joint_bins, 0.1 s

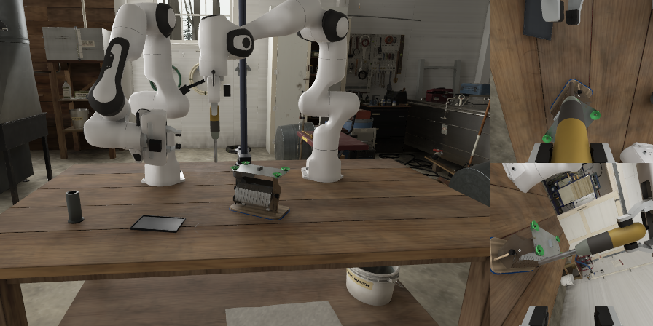R joints -17 -3 0 156 72 93 -42, 398 -256 253, 0 100 -9, 38 9 92, 40. L joints 15 10 44 107 -8 66 -29, 392 -133 348, 0 1 -100, -100 2 0, 32. Camera 1491 -138 473, -96 9 -27, 9 100 1

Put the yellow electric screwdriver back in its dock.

129 127 128 128 130 129 101 129 129 130 128 126 126 129 130 2
